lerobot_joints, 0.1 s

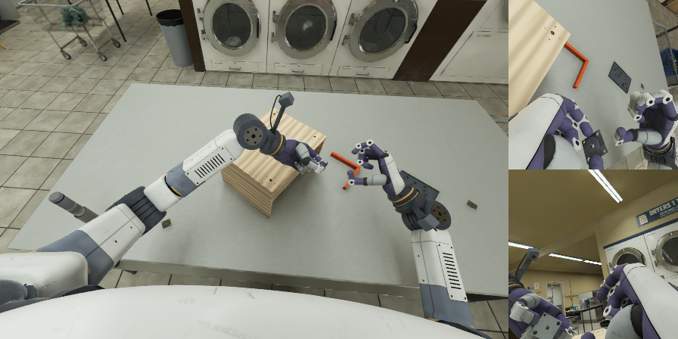R joints -9 24 11 106 130 -50 -50, 473 -209 287, 30 93 -20, 67 -6 74, 26, tips 16 18 106, 16 75 107, 6 43 74, -10 41 66, -21 39 59. L joints 41 14 -50 100 71 -64 83, 449 -151 279, -53 -82 -24, -73 29 61, 13, tips 16 -27 106, 17 -67 108, 6 -44 67, -10 -41 60, -22 -41 54. Torso joints 770. Base. Camera 123 6 712, 58 5 -81, 8 -100 0
{"right_j1.pos": -9.5, "right_j2.pos": 23.7, "right_j3.pos": 10.7, "right_j4.pos": 106.2, "right_j5.pos": 129.5, "right_j6.pos": -50.2, "right_j7.pos": -49.6, "right_grip.pos": 27, "right_thumb_x.pos": 16.1, "right_thumb_y.pos": 18.1, "right_thumb_z.pos": 106.1, "right_index_x.pos": 16.3, "right_index_y.pos": 75.1, "right_index_z.pos": 107.1, "right_middle_x.pos": 6.1, "right_middle_y.pos": 43.5, "right_middle_z.pos": 74.2, "right_ring_x.pos": -9.8, "right_ring_y.pos": 40.6, "right_ring_z.pos": 65.9, "right_little_x.pos": -21.1, "right_little_y.pos": 38.7, "right_little_z.pos": 59.3, "left_j1.pos": 40.7, "left_j2.pos": 14.1, "left_j3.pos": -50.3, "left_j4.pos": 99.8, "left_j5.pos": 70.7, "left_j6.pos": -64.4, "left_j7.pos": 83.3, "left_grip.pos": 13, "left_thumb_x.pos": 16.3, "left_thumb_y.pos": -27.2, "left_thumb_z.pos": 106.5, "left_index_x.pos": 17.3, "left_index_y.pos": -66.5, "left_index_z.pos": 107.5, "left_middle_x.pos": 6.2, "left_middle_y.pos": -43.5, "left_middle_z.pos": 67.0, "left_ring_x.pos": -9.8, "left_ring_y.pos": -41.3, "left_ring_z.pos": 59.7, "left_little_x.pos": -21.7, "left_little_y.pos": -40.8, "left_little_z.pos": 54.1, "t1.pos": 770.3, "forward.pos": 0.0, "left.pos": 0.0, "turn_left.pos": 0.0}

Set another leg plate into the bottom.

{"right_j1.pos": -10.0, "right_j2.pos": 32.2, "right_j3.pos": 10.5, "right_j4.pos": 109.3, "right_j5.pos": 124.4, "right_j6.pos": -46.8, "right_j7.pos": -43.7, "right_grip.pos": 28, "right_thumb_x.pos": 16.1, "right_thumb_y.pos": 18.1, "right_thumb_z.pos": 106.1, "right_index_x.pos": 16.2, "right_index_y.pos": 75.0, "right_index_z.pos": 107.1, "right_middle_x.pos": 6.1, "right_middle_y.pos": 43.6, "right_middle_z.pos": 73.5, "right_ring_x.pos": -9.8, "right_ring_y.pos": 40.7, "right_ring_z.pos": 65.7, "right_little_x.pos": -20.8, "right_little_y.pos": 39.1, "right_little_z.pos": 58.6, "left_j1.pos": 44.3, "left_j2.pos": 14.1, "left_j3.pos": -54.1, "left_j4.pos": 102.1, "left_j5.pos": 66.4, "left_j6.pos": -69.2, "left_j7.pos": 84.6, "left_grip.pos": 10, "left_thumb_x.pos": 16.8, "left_thumb_y.pos": -29.4, "left_thumb_z.pos": 106.2, "left_index_x.pos": 17.3, "left_index_y.pos": -64.2, "left_index_z.pos": 105.9, "left_middle_x.pos": 6.2, "left_middle_y.pos": -44.0, "left_middle_z.pos": 66.6, "left_ring_x.pos": -9.9, "left_ring_y.pos": -41.3, "left_ring_z.pos": 59.8, "left_little_x.pos": -21.5, "left_little_y.pos": -40.8, "left_little_z.pos": 54.2, "t1.pos": 770.2, "forward.pos": 0.0, "left.pos": 0.0, "turn_left.pos": 0.0}
